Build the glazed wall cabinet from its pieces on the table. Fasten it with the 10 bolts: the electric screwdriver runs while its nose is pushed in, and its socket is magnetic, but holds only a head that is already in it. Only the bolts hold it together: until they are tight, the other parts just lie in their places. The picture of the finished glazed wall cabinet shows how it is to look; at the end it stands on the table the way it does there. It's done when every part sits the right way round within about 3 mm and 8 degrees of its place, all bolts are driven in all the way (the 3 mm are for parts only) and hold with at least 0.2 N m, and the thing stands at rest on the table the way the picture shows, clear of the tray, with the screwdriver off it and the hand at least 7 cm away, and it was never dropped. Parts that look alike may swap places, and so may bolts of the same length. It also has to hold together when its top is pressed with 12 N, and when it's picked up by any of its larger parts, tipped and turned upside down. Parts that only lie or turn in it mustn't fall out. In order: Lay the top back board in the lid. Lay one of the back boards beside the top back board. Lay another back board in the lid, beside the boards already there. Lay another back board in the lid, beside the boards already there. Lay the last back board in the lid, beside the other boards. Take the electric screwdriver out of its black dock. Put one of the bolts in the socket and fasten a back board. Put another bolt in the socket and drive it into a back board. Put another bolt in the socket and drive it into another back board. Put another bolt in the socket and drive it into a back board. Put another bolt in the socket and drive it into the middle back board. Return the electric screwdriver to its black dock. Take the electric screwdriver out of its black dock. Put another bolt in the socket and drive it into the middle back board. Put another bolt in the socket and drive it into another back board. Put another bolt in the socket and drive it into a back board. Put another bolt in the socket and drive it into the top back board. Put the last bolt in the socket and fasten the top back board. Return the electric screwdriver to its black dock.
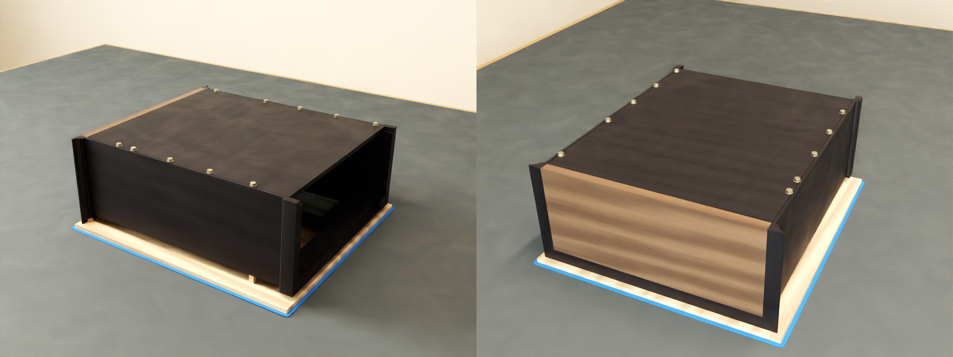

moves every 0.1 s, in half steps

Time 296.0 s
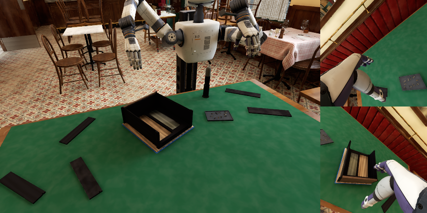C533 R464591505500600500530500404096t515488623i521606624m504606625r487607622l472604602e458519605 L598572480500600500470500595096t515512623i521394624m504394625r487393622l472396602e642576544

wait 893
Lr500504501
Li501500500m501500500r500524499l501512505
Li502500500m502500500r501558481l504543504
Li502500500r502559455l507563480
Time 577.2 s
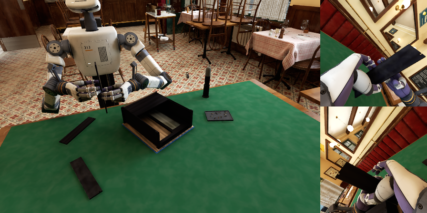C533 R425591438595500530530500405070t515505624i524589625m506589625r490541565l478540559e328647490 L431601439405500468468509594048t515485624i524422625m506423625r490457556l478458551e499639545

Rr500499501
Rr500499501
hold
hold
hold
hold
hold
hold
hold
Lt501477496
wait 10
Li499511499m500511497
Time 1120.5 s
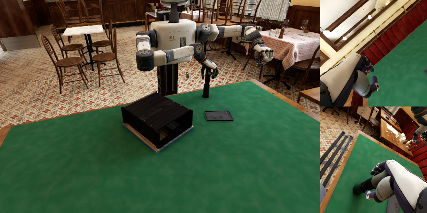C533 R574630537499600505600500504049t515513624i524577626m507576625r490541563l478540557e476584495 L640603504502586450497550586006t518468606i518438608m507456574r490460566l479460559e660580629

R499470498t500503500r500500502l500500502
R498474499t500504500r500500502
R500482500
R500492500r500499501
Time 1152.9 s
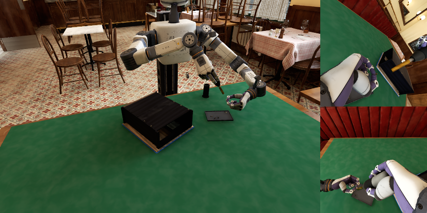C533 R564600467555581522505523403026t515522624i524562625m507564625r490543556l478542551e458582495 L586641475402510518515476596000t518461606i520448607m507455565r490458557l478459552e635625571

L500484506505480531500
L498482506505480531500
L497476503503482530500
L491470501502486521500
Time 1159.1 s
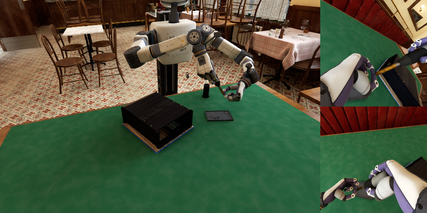C533 R564601467554581521486534407026t515522624i524562625m506564626r490543556l478542551e463579495 L581631476403525501494476597000t518461606i520448607m507455565r490458557l478459552e645617580

R499498502506508502500 L502496501498500472500
R499498502510514503500 L501496502496498478500
R500496500502504501500 L499496502499500489500
R500498500492490498500 L500498500504506501500
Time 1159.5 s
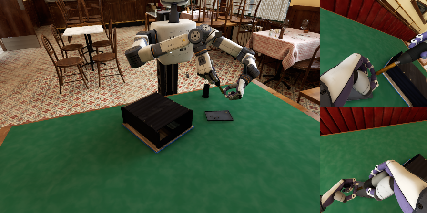C533 R564600467555581520481536408026t515522624i524562625m506564626r490543556l478542551e465579495 L581631476408539501491478597000t518461606i520448607m507455565r490458557l478459552e647612579

R500498500487480494500 L499502498506508508500
R498498499489480495500 L497502497505508510500
R500498500496492499500 L498500499502502507500
R500498500504506501500 L499498502499498504500
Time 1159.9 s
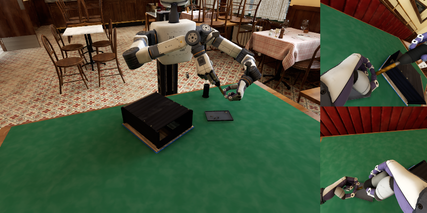C533 R564600466555581521490531405026t515522624i524562625m506564626r490543556l478542551e462580495 L581631475406534505496475597000t518461606i520448607m507455565r490458557l478459552e645614577

L501498504498496499500
L501498502498498499500
hold
hold
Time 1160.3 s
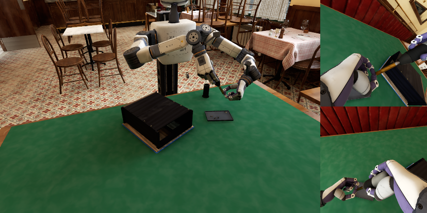C533 R564600467555581521488533406026t515522624i524562625m506564626r490543556l478542551e463580495 L581631476406534504495476597000t518461606i520448607m507455565r490458557l478459552e646614578

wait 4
Li500502499
L500502500r500500501
L502504501t501498499m500501501l500501501
L503508503m500501502r500500502
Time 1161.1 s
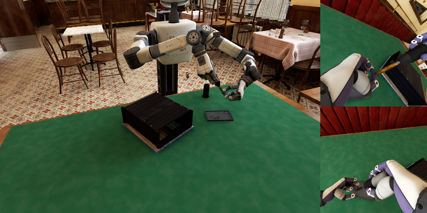C533 R564601467555581521488533406026t515522624i524562625m506564626r490543556l478542551e463580495 L581632476406534504495476597000t519461606i519448608m507456565r490458558l478459553e646614578

R499496502t502525493 L505508504t500498499i500501499l500501502
Lm500500502r500501502
hold
Ll501500501
Lt500499499m499500501
hold
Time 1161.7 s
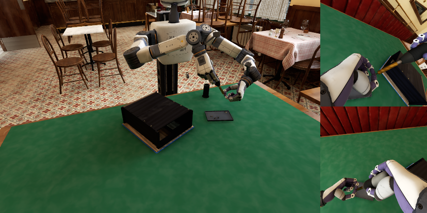C533 R564600467555581521488532406026t515522624i524562625m506564626r490543556l478542551e463580495 L582633476406534504495476597000t518461606i519448607m506456568r490459561l479460555e646614579

Lm500500501
Li500501500
Lr500500501
hold
hold
hold
Ri498488496
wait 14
Ri497488496
hold
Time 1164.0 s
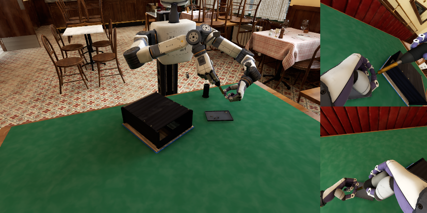C533 R564600467555581521488533406026t515522624i524562625m506564626r490543556l478542551e463580495 L582633476406534504495476597000t518461606i519448607m507456568r490459561l479460555e646614579

hold
hold
hold
hold
Lt499499500
hold
hold
Lt500498499i500502500
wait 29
Rt501525493
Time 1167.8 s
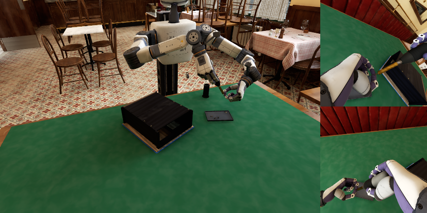C533 R564600467555581521488533406026t515522624i524562625m506564626r490543556l478542551e463580495 L582633476406534504495476597000t517461606i519449608m507456568r490459561l479460555e646614579

hold
hold
Rt502525493
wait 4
Rt503525493
Lt501497498
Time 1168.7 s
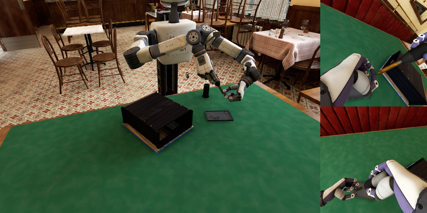C533 R564600467555581521488533406026t514522624i524561625m506564626r490543556l478542551e463580495 L582633476406534504495476597000t517461606i519449608m507456568r490459561l479460555e646614579

hold
Li500501499
hold
hold
Lt501498499
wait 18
Lt500498499
Ri498487495
hold
